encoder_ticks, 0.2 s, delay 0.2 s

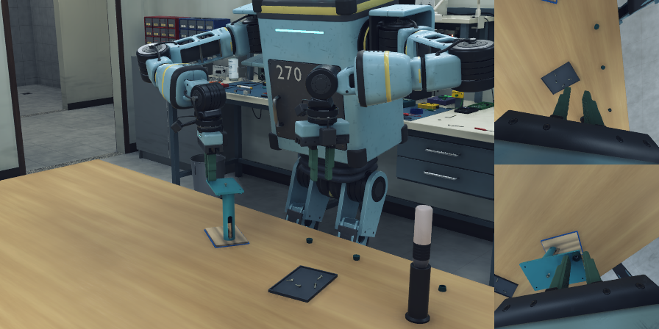R joints 87 27 -99 110 75 -80 -65, 369 -77 157, 0 0 -100, -50 -87 0, 24. L joints 94 65 -94 123 -97 84 -62, 366 296 232, 0 -1 -100, -87 49 0, 23. Torso joints 511. Base. Camera 1469 1200 650, -67 -69 -27, -72 70 -1
3043,2351,923,3294,2904,1133,1308,24,3118,2785,980,3442,949,3000,1347,23,511,0,0,2048

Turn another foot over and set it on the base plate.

3070,2356,926,3309,2932,1125,1315,24,3099,2768,969,3476,922,2989,1373,28,511,0,0,2048
